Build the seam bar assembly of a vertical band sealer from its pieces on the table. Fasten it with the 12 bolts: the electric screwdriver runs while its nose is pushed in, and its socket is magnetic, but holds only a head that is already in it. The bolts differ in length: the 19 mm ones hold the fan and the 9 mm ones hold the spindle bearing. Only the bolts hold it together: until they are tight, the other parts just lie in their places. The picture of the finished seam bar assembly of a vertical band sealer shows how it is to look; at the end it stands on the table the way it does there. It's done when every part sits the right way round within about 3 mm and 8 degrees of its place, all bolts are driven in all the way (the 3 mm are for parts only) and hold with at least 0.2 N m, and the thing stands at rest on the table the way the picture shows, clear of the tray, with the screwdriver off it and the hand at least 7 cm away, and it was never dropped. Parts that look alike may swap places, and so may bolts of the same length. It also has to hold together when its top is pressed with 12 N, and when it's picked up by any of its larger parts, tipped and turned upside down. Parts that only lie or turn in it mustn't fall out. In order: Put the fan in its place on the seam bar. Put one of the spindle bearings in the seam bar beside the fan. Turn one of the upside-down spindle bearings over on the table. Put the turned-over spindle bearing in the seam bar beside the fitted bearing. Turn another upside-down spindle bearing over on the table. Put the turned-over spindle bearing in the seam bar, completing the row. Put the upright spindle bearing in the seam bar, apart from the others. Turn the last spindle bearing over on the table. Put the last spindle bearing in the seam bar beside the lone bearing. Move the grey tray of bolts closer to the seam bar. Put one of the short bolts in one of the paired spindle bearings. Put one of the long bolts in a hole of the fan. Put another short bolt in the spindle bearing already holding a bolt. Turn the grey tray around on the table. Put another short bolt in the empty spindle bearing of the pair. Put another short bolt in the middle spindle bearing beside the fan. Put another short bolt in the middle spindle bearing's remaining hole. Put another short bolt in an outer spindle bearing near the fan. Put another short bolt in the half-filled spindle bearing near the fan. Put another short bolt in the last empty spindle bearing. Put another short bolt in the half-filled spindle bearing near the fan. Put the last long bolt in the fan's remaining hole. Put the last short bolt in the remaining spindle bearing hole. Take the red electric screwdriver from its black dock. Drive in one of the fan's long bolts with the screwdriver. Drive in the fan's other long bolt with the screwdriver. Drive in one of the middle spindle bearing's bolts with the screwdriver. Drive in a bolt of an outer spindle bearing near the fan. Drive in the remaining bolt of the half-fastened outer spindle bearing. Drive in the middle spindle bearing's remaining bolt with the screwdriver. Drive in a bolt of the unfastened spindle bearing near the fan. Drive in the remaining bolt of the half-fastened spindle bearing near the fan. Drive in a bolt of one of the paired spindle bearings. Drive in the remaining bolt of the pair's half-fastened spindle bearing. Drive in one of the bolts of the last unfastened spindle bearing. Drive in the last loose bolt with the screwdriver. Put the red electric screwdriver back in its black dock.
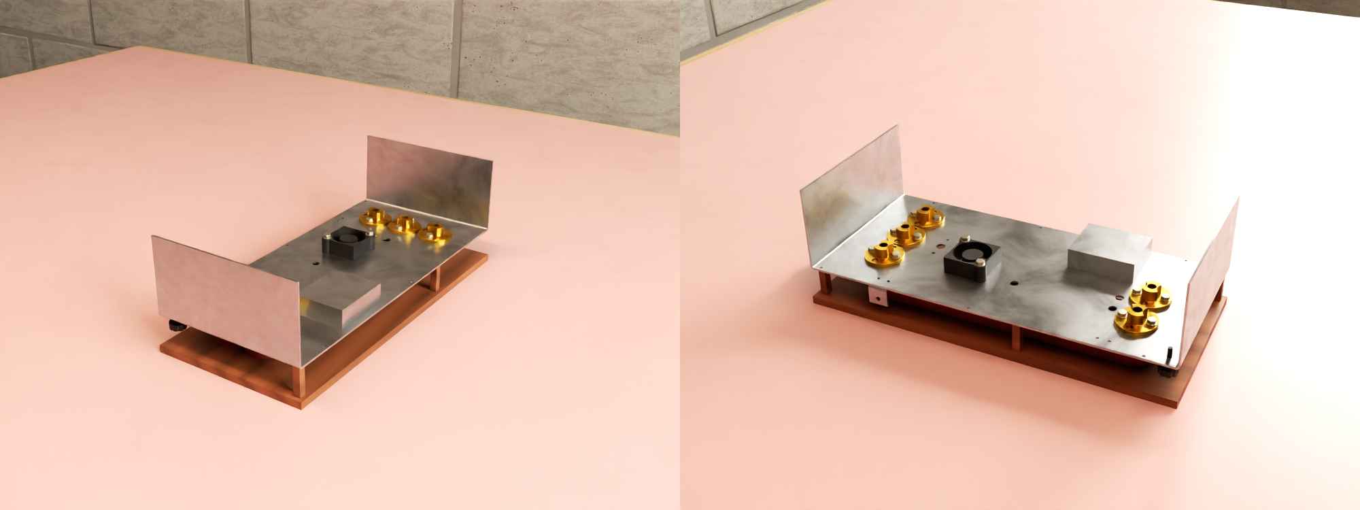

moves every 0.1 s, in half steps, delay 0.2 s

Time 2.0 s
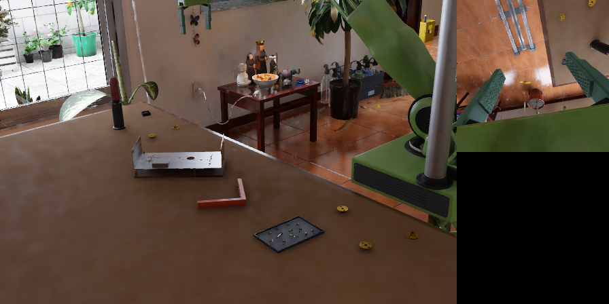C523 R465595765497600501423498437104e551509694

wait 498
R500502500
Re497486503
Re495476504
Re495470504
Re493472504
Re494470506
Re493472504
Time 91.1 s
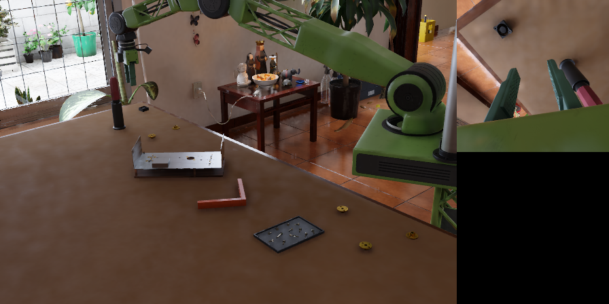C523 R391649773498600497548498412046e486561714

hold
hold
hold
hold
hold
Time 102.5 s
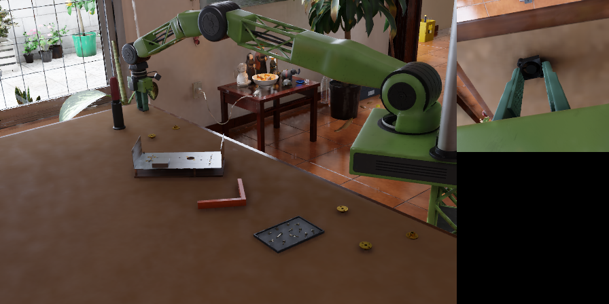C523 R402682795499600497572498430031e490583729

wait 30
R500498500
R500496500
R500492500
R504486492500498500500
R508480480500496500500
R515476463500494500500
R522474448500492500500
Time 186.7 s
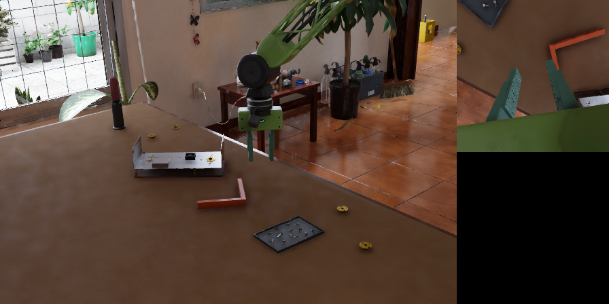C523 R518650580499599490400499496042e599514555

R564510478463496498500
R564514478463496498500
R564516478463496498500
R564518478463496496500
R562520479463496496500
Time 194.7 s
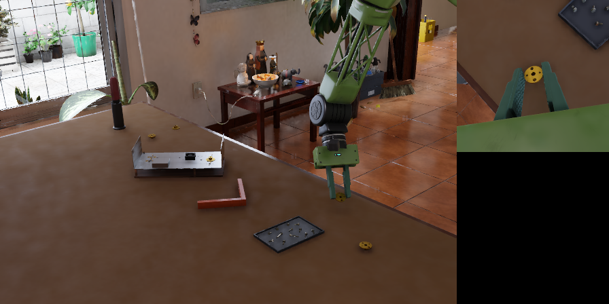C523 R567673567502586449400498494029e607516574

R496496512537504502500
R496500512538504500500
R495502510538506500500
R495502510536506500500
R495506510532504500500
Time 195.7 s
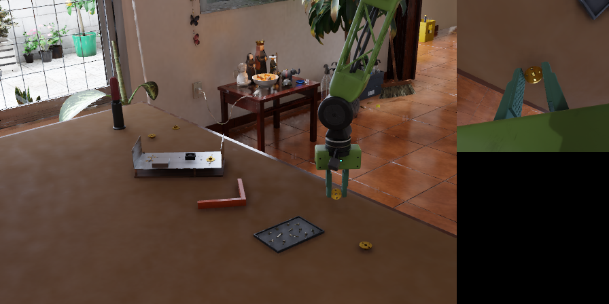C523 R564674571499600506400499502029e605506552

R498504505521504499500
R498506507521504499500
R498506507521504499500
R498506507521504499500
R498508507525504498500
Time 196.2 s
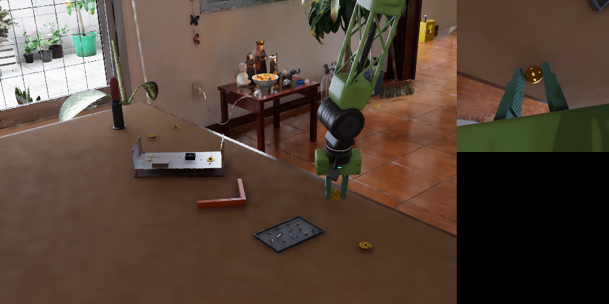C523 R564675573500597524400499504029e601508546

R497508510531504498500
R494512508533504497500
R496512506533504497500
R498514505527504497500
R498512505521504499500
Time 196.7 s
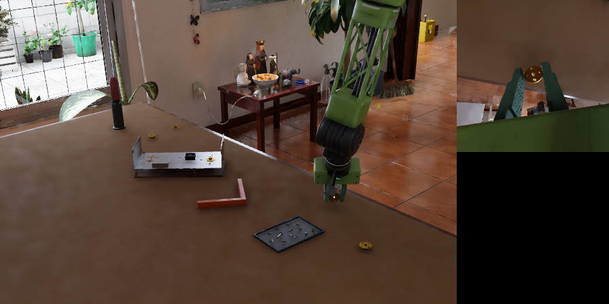C523 R563678574503588547400500508029e594514537

R499506504513502500500
R498506501506500500500
R501502502504500499500
hold
hold
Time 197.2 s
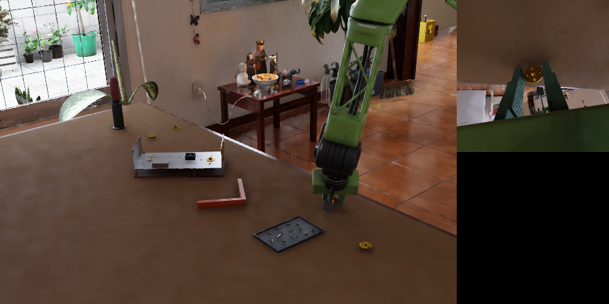C523 R563681575505581558400499509029e589518534

hold
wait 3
R500502500
R500504500
R499506498
R501508496
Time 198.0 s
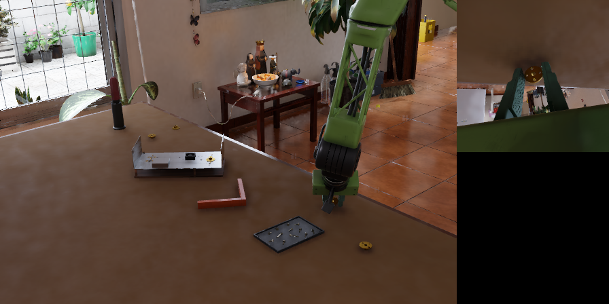C523 R563681575505581558400500509029e589519534

R499506492
R499506490
R499506490496500501500
R499506490492500501500
R500506487484500501500
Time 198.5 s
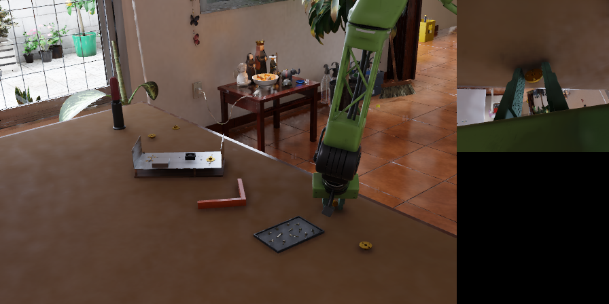C523 R562682573505581558400500509029e588520533

R501508483475500502500
R501510485469500502500
R501510483465500503500
R499508485467500503500
R499508485473498503500
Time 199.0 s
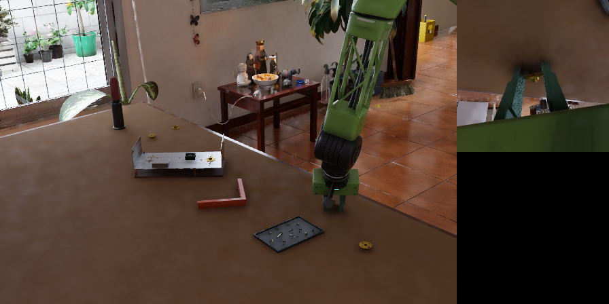C523 R562683570503592538401499510029e593515540

R498506488475498502500
R501506489477500501500
R499506492480500503500
R499506492482500502500
R500504494484500501500
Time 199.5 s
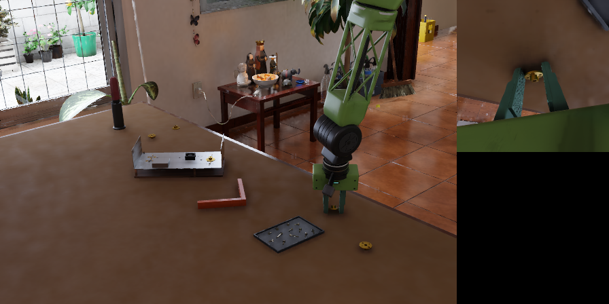C523 R562683568500598518401499510029e597514547

R500504494484500501500
R498504494484500501500
R498502494487500500500
hold
R499502498
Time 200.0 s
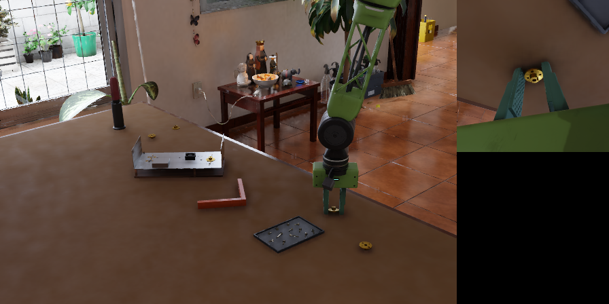C523 R562684566499600504401499510029e598514552

hold
hold
R500502500
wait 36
R500502500500500500490
R500502500500500500490
R500500500500500500490
hold
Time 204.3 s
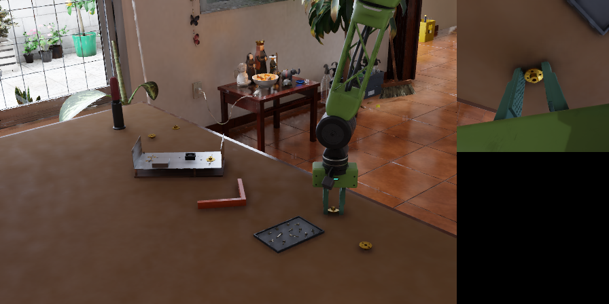C523 R562684566499600503401499510028e598514553

R500500500500500500514
R500500500500500500508
hold
hold
hold
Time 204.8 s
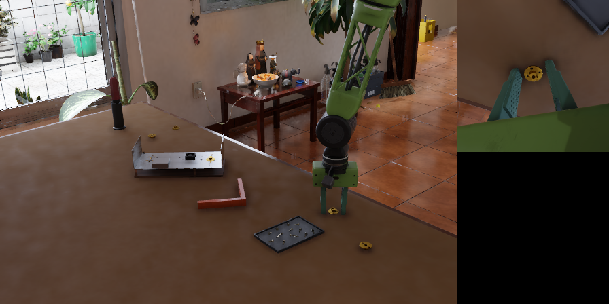C523 R562684566499600503401499510035e599513552

R501502502
R501498502
R501492502
R500486500
R500476500
R501468502500498500500
R501468502
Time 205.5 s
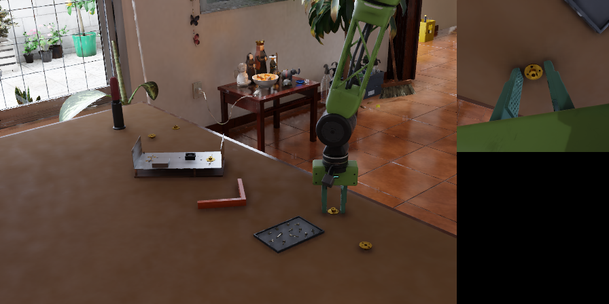C523 R562681566499600503401499510036e600511552

R501474502500498500488
R501488504
R501498504500498500500
R499510503
R498514501
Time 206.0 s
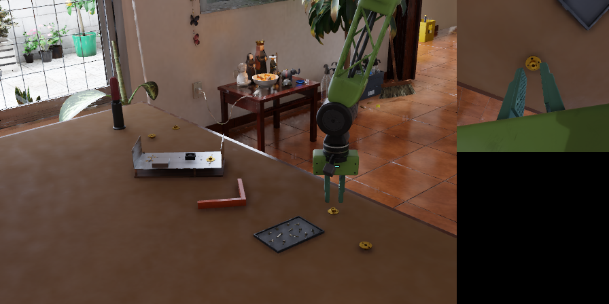C523 R562675567499600503400499509024e603507551

R501512502
R500508500
hold
R500502500
hold
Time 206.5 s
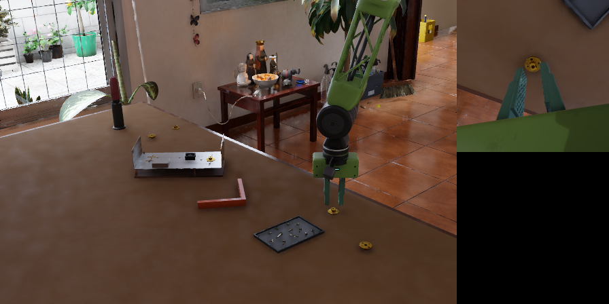C523 R562678567499600503400499508024e602509552

hold
hold
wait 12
R500500500500498500503
R500504500500496500503
R500510500500494500495
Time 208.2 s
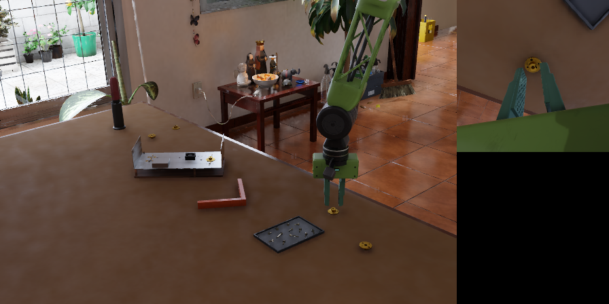C523 R562678567499600503400499508027e602509552

R500516500500494500500
R498518501500492500500
R498518501
R500516500
R500512500500498500500
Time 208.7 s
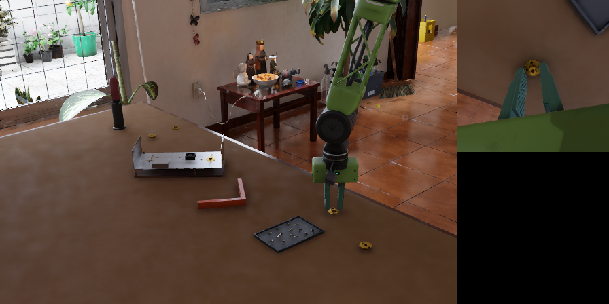C523 R562681567499600503400499502022e600512553

R501506502
hold
R500500500
R499500498500500500478
hold
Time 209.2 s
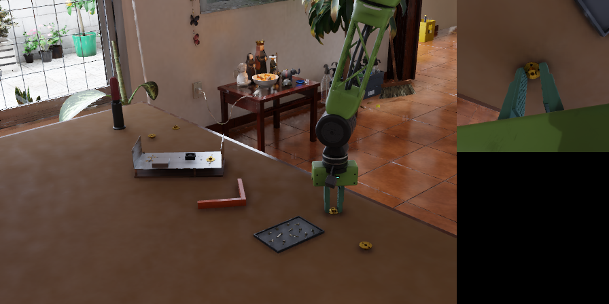C523 R562683567499600503400499501022e599514553

R500500500
hold
hold
hold
hold
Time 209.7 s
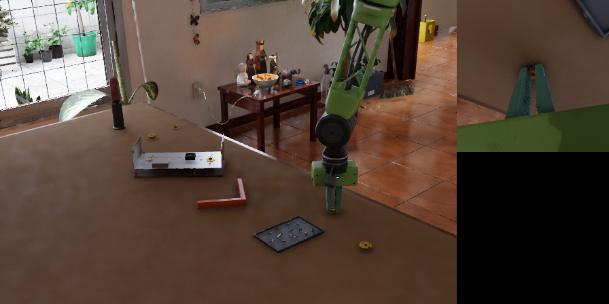C523 R562683567499600503400499501010e599514553

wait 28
R501498502
R503494501
R503490501
R500482500
R500472500
R507466496
R516462492
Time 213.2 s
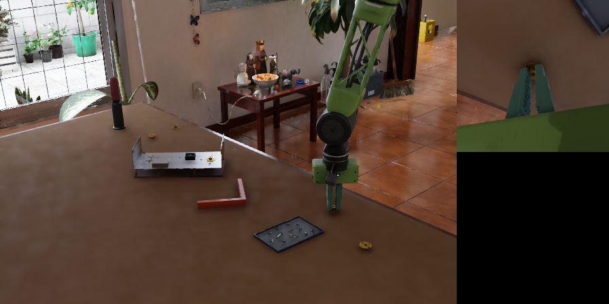C523 R562681568499600503400499501009e600512553

R526462489
R534464488
R538472487
R535480486
R526488489
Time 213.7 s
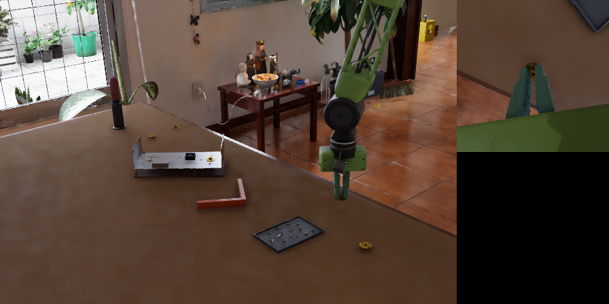C523 R568671565498600503400498501009e609501550

R516492492
R511498496
hold
hold
hold
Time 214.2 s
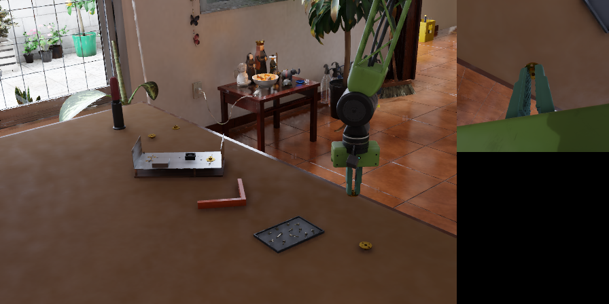C523 R574668563499600503400499501009e611499549

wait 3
B502499500
B508496501
B517492503
B527487504
R498500501 B535483505
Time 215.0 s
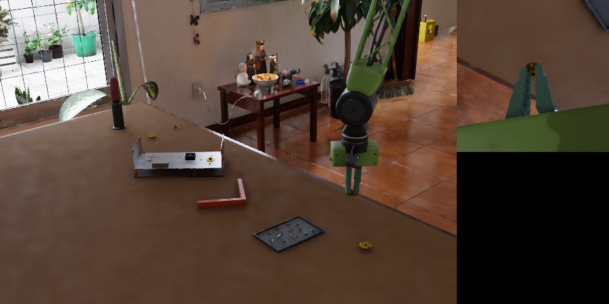C523 R571668565498600503400498501009e608499551

B542479507
B548476508
B554473508
B558471509
B560469510
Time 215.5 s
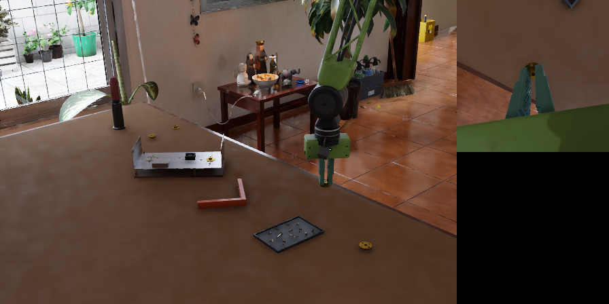C523 R553668581499600503400499498009e591499568

B561467510
B562467510
B561467509
B558468509
B554470509
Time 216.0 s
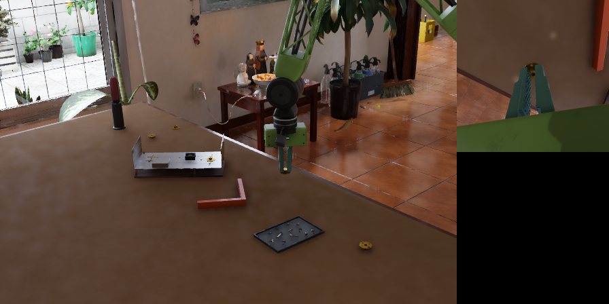C523 R528669604499600503400499495009e566499592

B549472508
B543475507
B536479506
B528483505
B520488503
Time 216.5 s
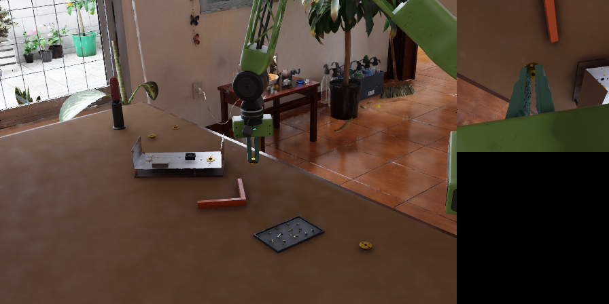C523 R509669621499600503400499492009e547499611

B511493502
hold
hold
hold
hold
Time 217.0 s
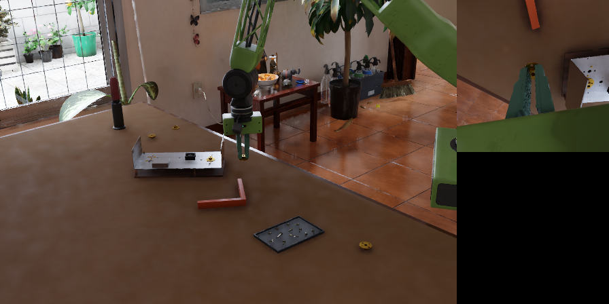C523 R504668625498600503400499491009e543499615

hold
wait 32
R500498500
R500494500
R500488500
R498478501
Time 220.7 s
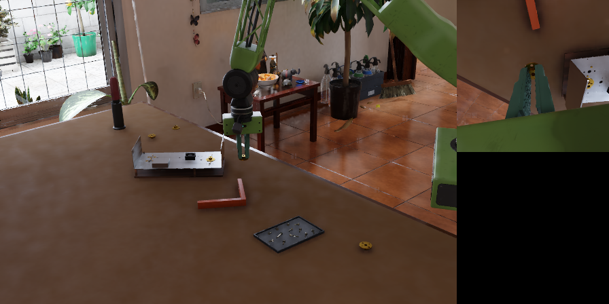C523 R505668625498600503400499491009e543498615

R496468501
R491460510500502500500
R481458519
R468458530500504500500
R454462539500506500500
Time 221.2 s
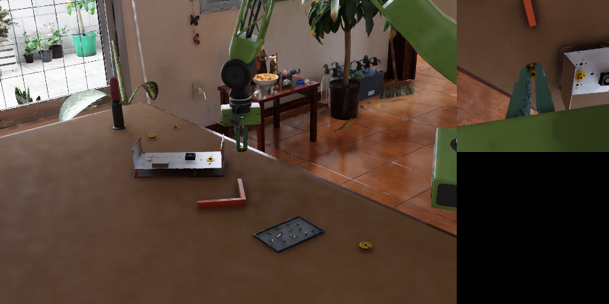C523 R502659627498600503400499492009e549493614

R445476548500508500500
R438492555500508500500
R437508557500508500500
R440520554500508500500
R450534547500508500500
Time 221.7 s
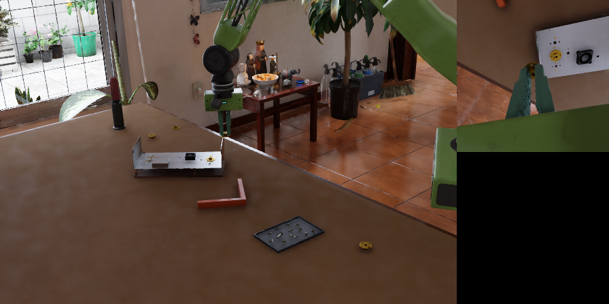C523 R490654639499600503400499498009e549494619

R463544540501506502500
R474550528501504502500
R482550517
R492544509
R498534505
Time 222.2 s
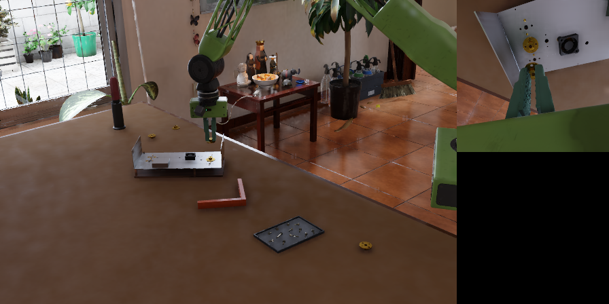C523 R479666649499600502400499504009e538508628

R498522501
R499512498
hold
hold
hold
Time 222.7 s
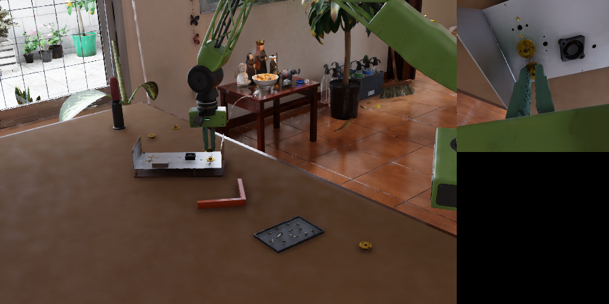C523 R478671650499600503400499503009e536512629

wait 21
R500502500
R503506501
R503510501
R503512501
R502514499
R502512499
R502510499
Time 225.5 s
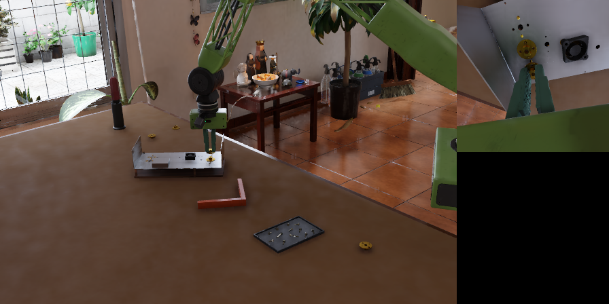C523 R479673650499600503400499503009e534514630

R502506499
R500504500
R500502500
R500504500
hold
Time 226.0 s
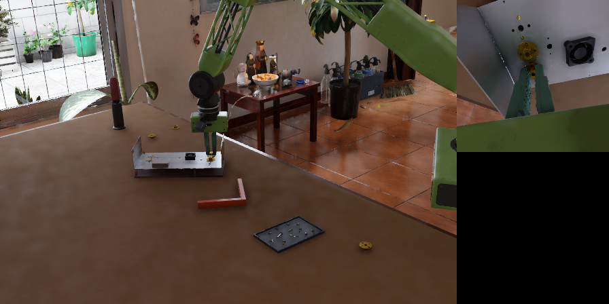C523 R479675650499600503400499503009e534515630

R500502500
hold
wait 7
R500502500500502500514
R500502500500502500512
hold
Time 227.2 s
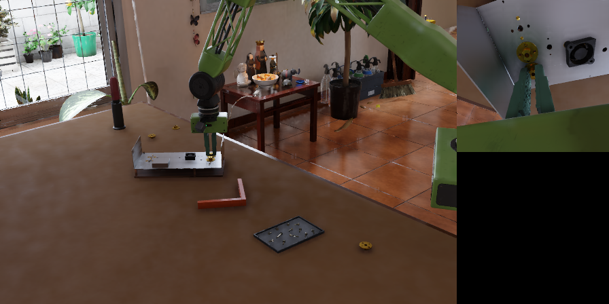C523 R479676650499600503400499504015e533515630

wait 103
R500500500
hold
R500498500
R500492500
R500486500
R500478500
R499470503500502500500
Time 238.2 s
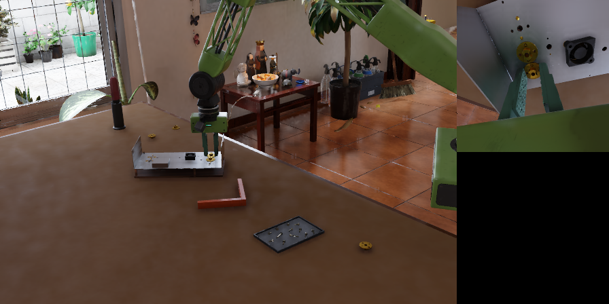C523 R479675650499600503400499504022e534514630

R492466507496506499500
R486468513492510501500
R476476523488518502500
R471482531484524501500
R464494536480528503500
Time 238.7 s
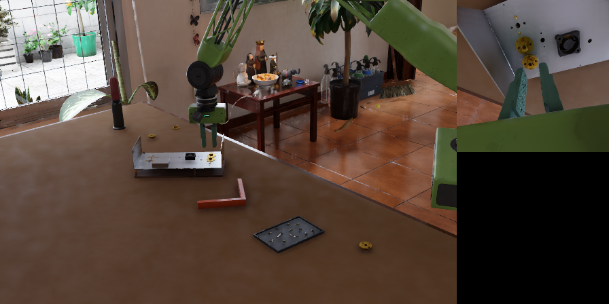C523 R477667652498600499401499510022e538511632

R462502538479530505521
R460504539479530507500
R459504540480530509500
R459504540480532509500
R457504542480532511500
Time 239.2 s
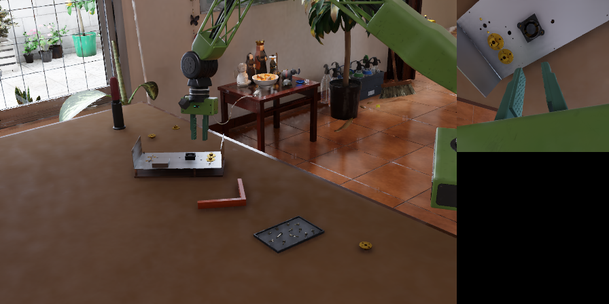C523 R467666662492598482407499536042e537518644

R457502542481530513500
R460504543481530513500
R459504541484532514500
R459504541484532514500
R459502540484530516500
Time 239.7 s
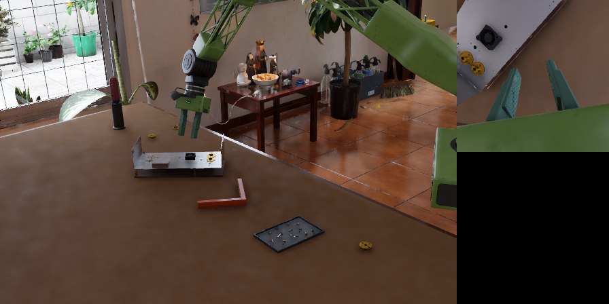C523 R456667673476592470421499561043e538525656

R459504540485530518500
R459502540487532517500
R459504541487532517500
R460506543487530519500
R460504545490530520500
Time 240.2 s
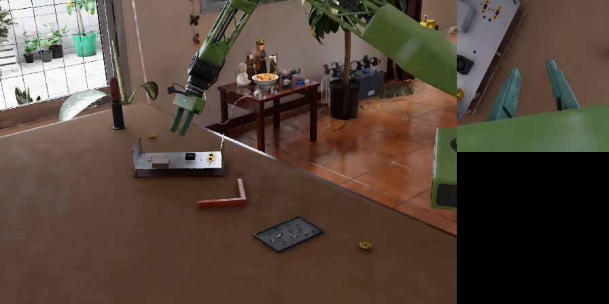C523 R445668684454583468442499581043e538532664

R460504543492532520500
R457504542492532520500
R458504544493532522500
R459504546495532523500
R460504545497532522500
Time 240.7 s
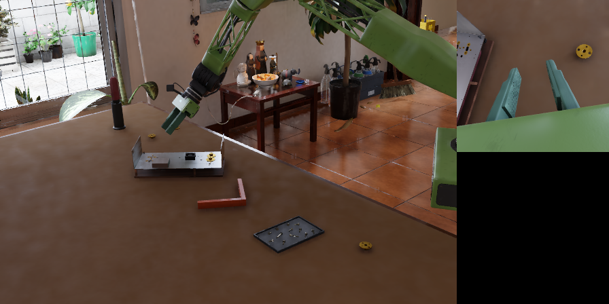C523 R435669696433570477467499594043e537539670

R462502545497532522500
R462502545497532522500
R462504543499530522500
R464508538500528519500
R471510531501524516500
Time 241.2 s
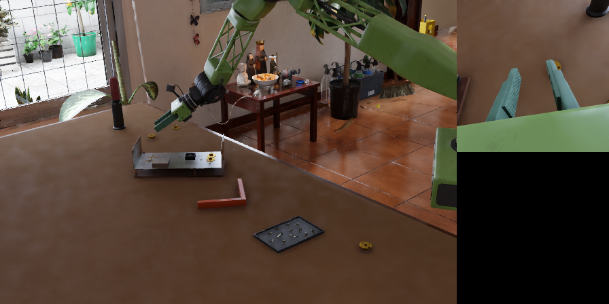C523 R425670708416555497495499600043e534547671

R480512522502516512500
R487516513503510508500
R494512506501506504500
R498510501
hold
